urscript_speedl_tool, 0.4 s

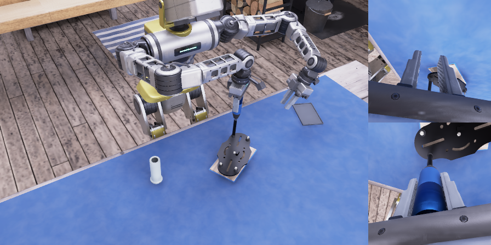R 207 886 1061, 1 100 -1, -44 -1 -90, 34. L 433 971 1175, -45 89 -13, 28 0 -96, 26. Base. Camera 1854, 0 68 74, 100 0 0

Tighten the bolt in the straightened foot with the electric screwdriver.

speedl(in_tool([0.000, 0.000, 0.002, 0.00, 0.00, 0.00]), a=5) # right
rq_move(254) # right
speedl(in_tool([0.000, 0.000, 0.000, 0.00, 0.00, 0.00]), a=5) # left
rq_move(194) # left
set_base([0.000, 0.000, 0.000])
